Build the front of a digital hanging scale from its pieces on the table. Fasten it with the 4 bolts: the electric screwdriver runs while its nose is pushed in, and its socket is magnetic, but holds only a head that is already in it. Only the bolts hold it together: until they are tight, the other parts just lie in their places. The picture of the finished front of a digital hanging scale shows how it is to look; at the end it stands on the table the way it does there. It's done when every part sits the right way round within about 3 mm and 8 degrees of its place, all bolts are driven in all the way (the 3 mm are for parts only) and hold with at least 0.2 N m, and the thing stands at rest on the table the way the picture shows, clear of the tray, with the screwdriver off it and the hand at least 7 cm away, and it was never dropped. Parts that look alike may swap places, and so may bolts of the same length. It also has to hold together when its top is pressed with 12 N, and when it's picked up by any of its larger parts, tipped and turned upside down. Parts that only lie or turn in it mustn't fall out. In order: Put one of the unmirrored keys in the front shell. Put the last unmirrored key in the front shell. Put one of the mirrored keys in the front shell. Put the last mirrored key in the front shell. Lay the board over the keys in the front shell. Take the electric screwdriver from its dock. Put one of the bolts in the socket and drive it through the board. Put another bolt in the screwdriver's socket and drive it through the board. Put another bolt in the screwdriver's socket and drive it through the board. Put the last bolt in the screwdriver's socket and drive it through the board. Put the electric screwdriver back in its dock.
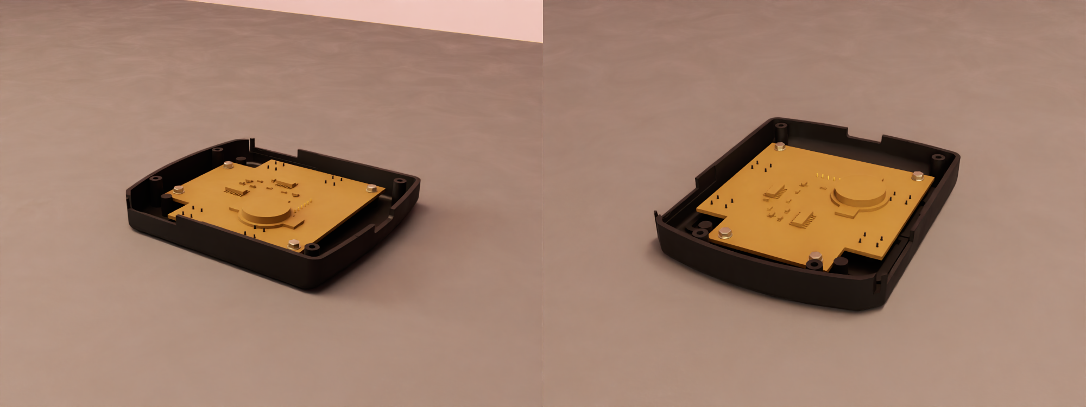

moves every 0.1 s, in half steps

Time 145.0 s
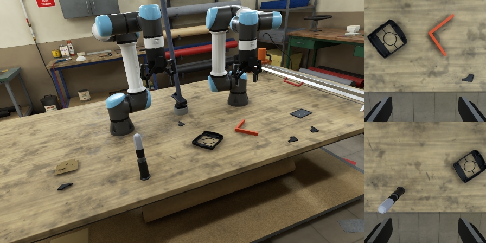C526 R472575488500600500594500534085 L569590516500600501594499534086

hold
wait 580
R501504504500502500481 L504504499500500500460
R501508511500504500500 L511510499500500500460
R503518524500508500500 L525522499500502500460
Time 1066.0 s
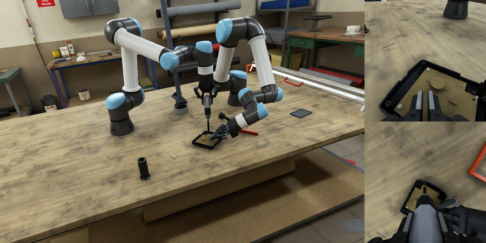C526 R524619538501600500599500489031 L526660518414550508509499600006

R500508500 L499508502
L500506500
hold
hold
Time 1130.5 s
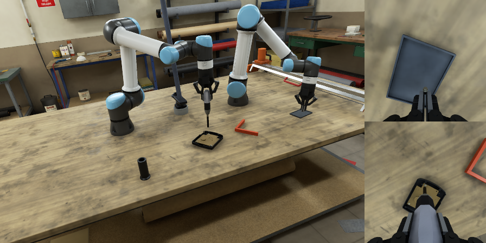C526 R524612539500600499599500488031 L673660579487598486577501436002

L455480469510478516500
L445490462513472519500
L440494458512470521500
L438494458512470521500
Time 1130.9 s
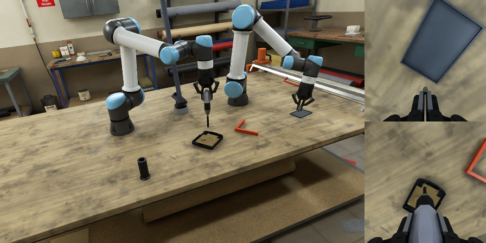C526 R524612539500600499599500489031 L661655571476597491587517453002

L440492458512470521500
L440492456515472519500
L438494456517472520500
L438494456517472518500
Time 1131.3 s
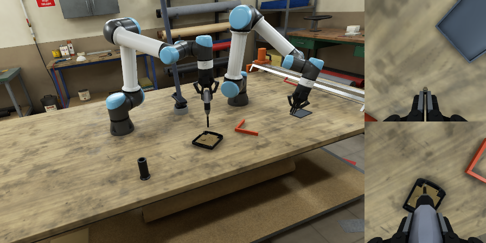C526 R524612539500600499599500488031 L650654563466594495591531473002

L440494456517470518500
L442494457517472518500
L438496456519472519500
L438496456522472517500
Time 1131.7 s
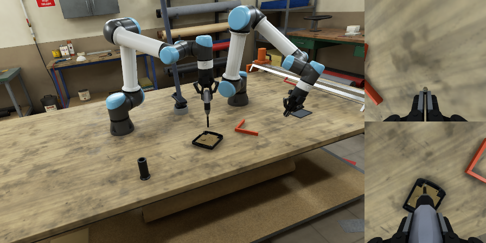C526 R524612539500600499599500488031 L635653552454589501589546501002

L438496458522472517500
L440496456522474515500
L440498456522474515500
L438500456522474515500
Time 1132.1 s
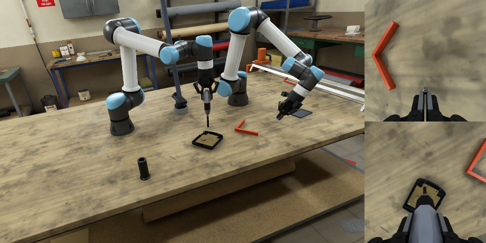C526 R524612539500600499599500489031 L622652543445583506581552527002

L438502456524474516500
R504496493500496500500 L438504456524476516500
R511494485500492500500 L440506456525476514500
R522494469500484500500 L440506456527476513500
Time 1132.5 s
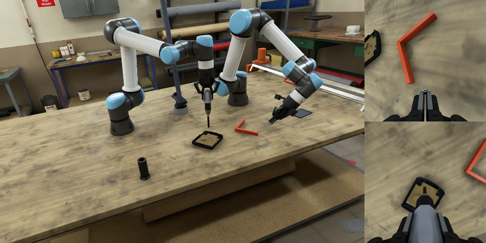C526 R525612538500600499600500491031 L610652535436576510570553548002

R532492458500478500500 L440506458527478513500
R540492445502472501500 L440506458527478513500
R548490439501466498500 L440506458529478513500
R551492436501464498500 L440508456529480513500
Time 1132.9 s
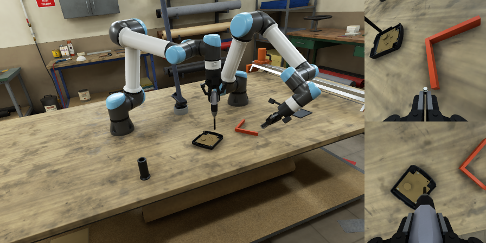C526 R534610526500600500599500512031 L595653525427567515555543572002

R551490436500466500500 L442510457530482511500
R551490436500466500500 L440510456532482512500
R550488438501466498500 L438510458532482512500
R544490445501470498500 L438508458532482510500
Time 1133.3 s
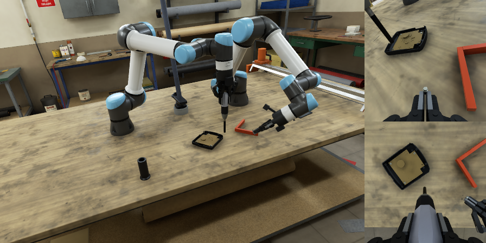C526 R545608513500600501593500538031 L582655516420557520542528587002

R535490454498476499500 L440506456532482510500
R524494470498484499500 L440506456532484510500
R514496483500490500500 L441506461531486509500
R506498494 L446504473527490508500
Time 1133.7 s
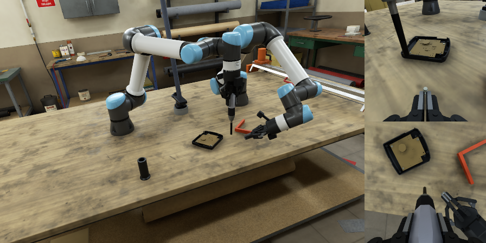C526 R551607506500600500587500550031 L568657507415547523530507595002

L450504485519492506500
L447502494510494503500
R500496500 L448500501
L458500506500500500500
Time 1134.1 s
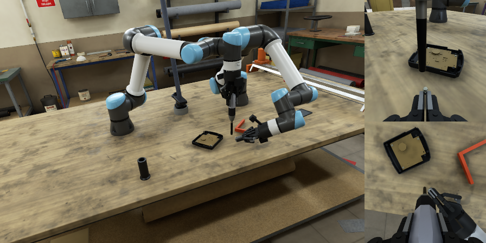C526 R551607505500600500586500550031 L558657504413542524526499596002

L473500506
L486500504
hold
L502500501
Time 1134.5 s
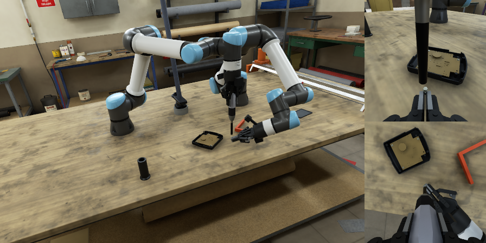C526 R551607505500600500586500550031 L553657506413542524527499596002

hold
hold
hold
hold
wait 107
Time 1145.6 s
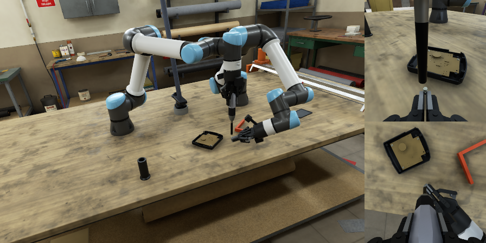C526 R551607505500600500587500550031 L553657506413542524526499596002

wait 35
R499502502
R499508504498502499500
R497512503499504497500
R496512505501504498500
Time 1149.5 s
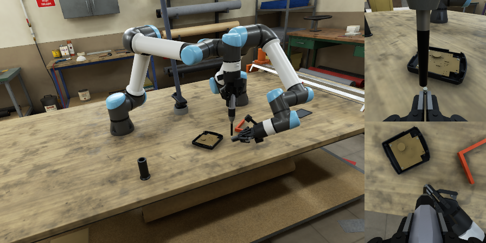C526 R551609506501600500587499549031 L553657506413542524526499596002

R499510504 L500498500
R499506502
R498504499
hold
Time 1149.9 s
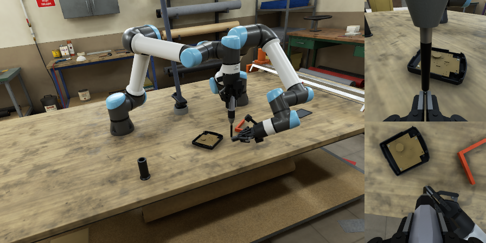C526 R550611506501600500588499548031 L553657506413542524526499596002

hold
hold
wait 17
R499498502498500499500
R499500502
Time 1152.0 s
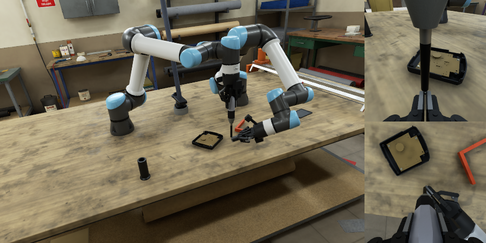C526 R550611506501600499588499548031 L553657506413542524526499596002

R499500502
R499502502
R499502502
R500502500
R500502500
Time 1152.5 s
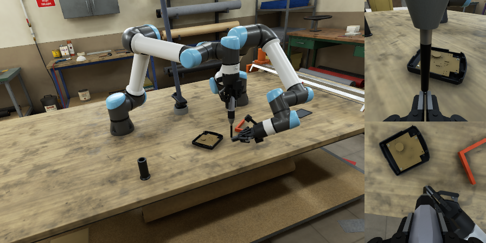C526 R550612507501600499588499548031 L553657506413543524527499596002

hold
hold
hold
hold
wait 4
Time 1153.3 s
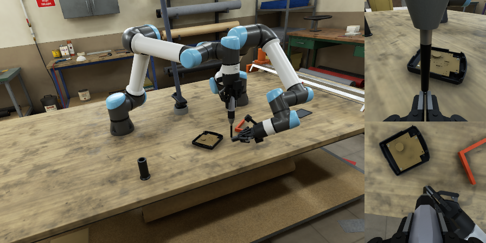C526 R550612507501600499588499548031 L553657506413543524527499596002

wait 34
R500500500
R500496500
R500494500
hold
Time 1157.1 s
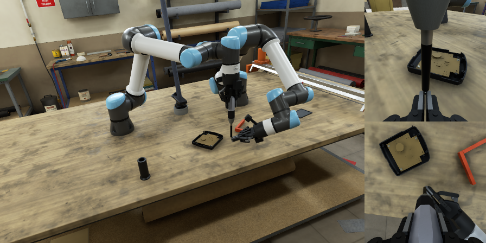C526 R550611507501600499588499548031 L553657506413542524526499596002

R503494499502500501500
hold
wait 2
R500498500
hold
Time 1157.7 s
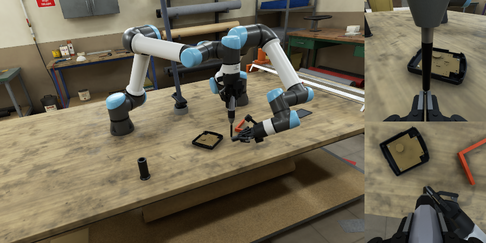C526 R550611507501600500588499548031 L553657506413542524526499596002

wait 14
R498498499
R497498501498500499500
hold
R500500500
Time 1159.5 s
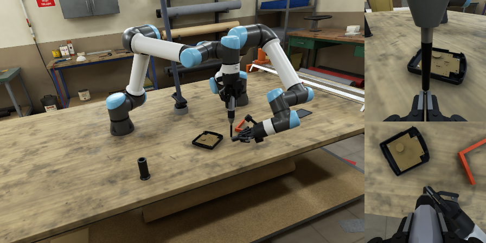C526 R550611507501600499588499548031 L553657506413542524526499596002

R500504500
R500504500
hold
R498500499
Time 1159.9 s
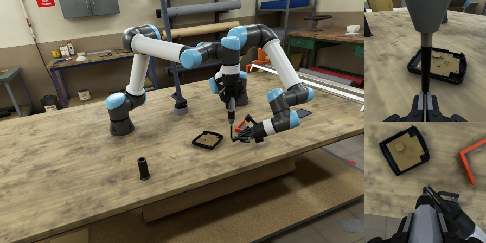C526 R550612507501600499588499548031 L553657506413542524526499596002

hold
R500502500 L500500500
hold
R500500500
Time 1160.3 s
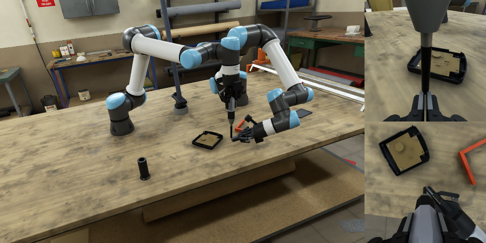C526 R550612507501600500588499548031 L553657506413543524526499596002

hold
hold
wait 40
L500500500500500500514
L500500500500500500508
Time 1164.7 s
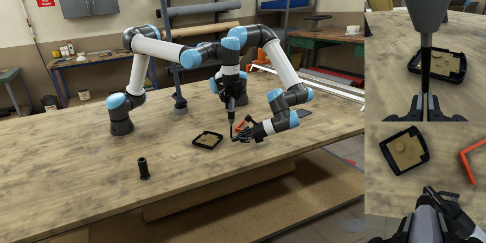C526 R550612507501600499588499548031 L553657506413543524526499596019

hold
hold
hold
hold
hold
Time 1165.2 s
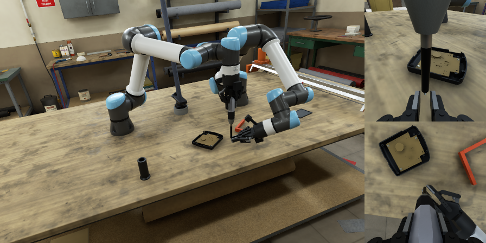C526 R550612507501600499588499548031 L553657506413542524526499596014

hold
hold
hold
hold
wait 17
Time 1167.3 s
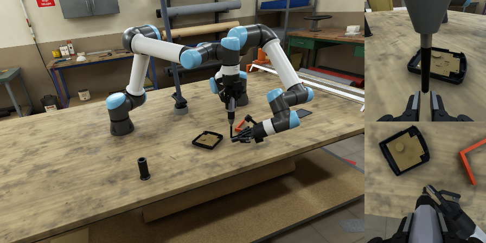C526 R550612507501600499588499548031 L553657506413542524526499596014

hold
hold
hold
hold
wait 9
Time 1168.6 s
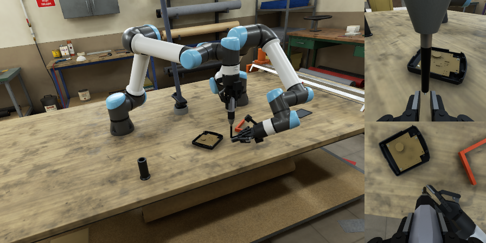C526 R550612507501600499588499548031 L553657506413542524526499596014

hold
hold
hold
hold
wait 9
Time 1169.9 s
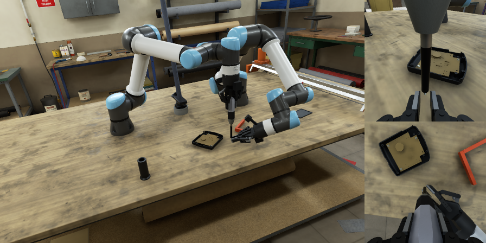C526 R550612507501600499588499548031 L553657506413542524526499596014

hold
hold
hold
hold
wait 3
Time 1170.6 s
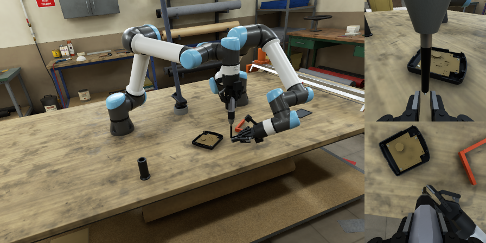C526 R550612507501600499588499548031 L553657506413542524526499596014

hold
hold
hold
hold
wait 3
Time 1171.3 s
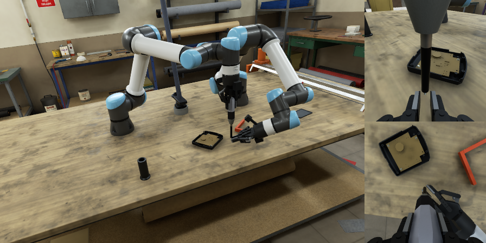C526 R550612507501600499588499548031 L553657506413542524526499596014

hold
hold
hold
hold
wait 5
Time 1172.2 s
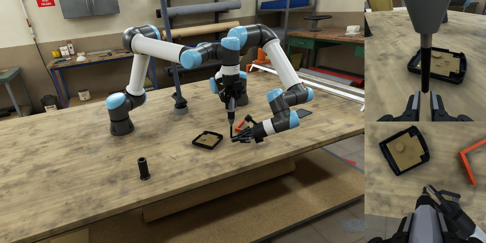C526 R550612507501600499588499548031 L553657506413542524526499596014

hold
hold
hold
hold
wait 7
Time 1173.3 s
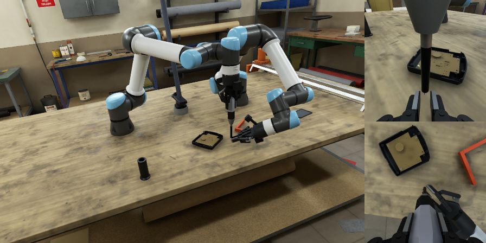C526 R550612507501600499588499548031 L553657506413542524526499596014

R493496502
R486492504
R476488511
R468486522 L500500500500500500494
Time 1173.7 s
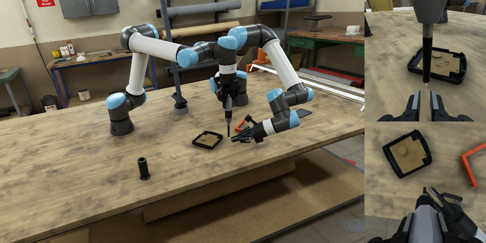C526 R547611508501600499588499548031 L553657506413542524526499596014

R465492539 L496500501
R465498560 L486500504
R464506575 L470498508499500497500
R465508579 L454496513499500496500
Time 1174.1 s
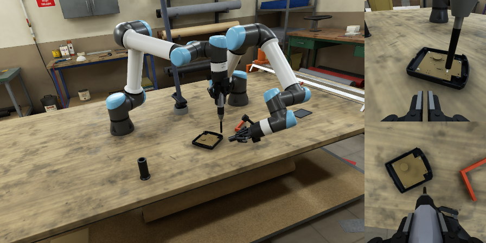C526 R538612522502600499588499548031 L549657507413543524527499596006

R472516565 L436496518498500493500
R481522547 L424496523497500491500
R489526528 L426498523496500492500
R496522513 L435502520498498493500
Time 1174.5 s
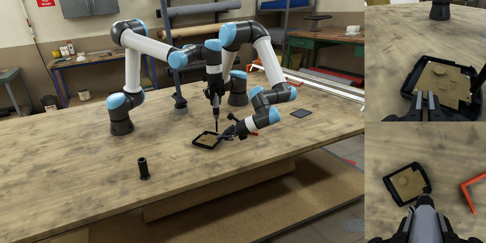C526 R535617531501600499588499548031 L534657511416549524527499596006

R499514504 L447510515
L457514510
L469514507
L478512504
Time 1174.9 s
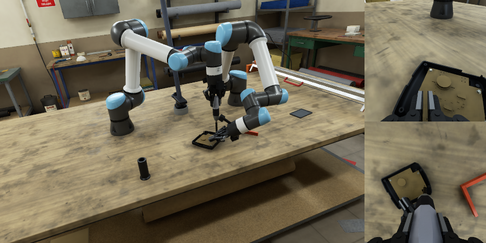C526 R535618531501600499588499548031 L526659513416550523526499596006

L489508503
hold
L500500500
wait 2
L500500500
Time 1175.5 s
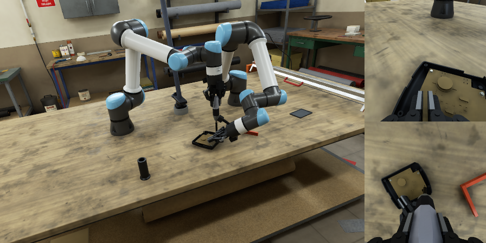C526 R535618531501600499588499548031 L524660514416550523526499597006

hold
hold
hold
hold
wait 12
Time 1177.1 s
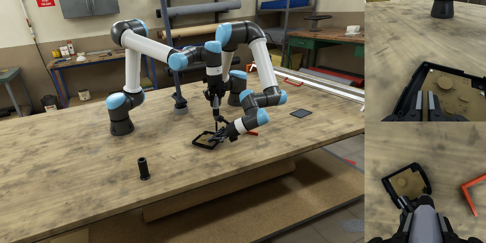C526 R535618531501600499588499548031 L524660514416550523526499597006

hold
hold
hold
hold
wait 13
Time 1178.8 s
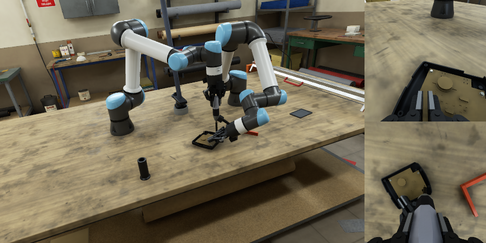C526 R535618531501600499588499548031 L524660514416550523526499597006

hold
hold
hold
hold
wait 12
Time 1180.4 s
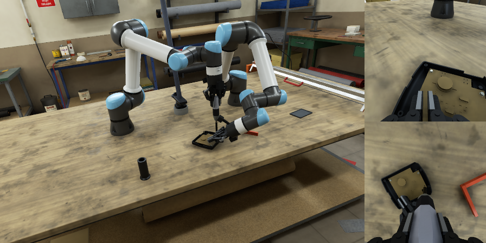C526 R535618531501600499588499548031 L524660514416550523526499597006

hold
hold
hold
hold
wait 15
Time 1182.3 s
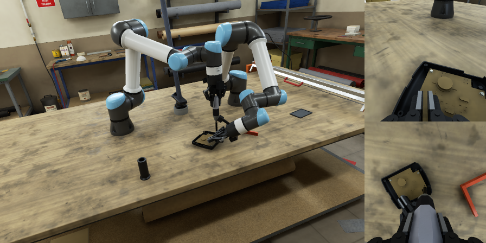C526 R535618531501600499588499548031 L524660514416550523526499597006

hold
hold
hold
hold
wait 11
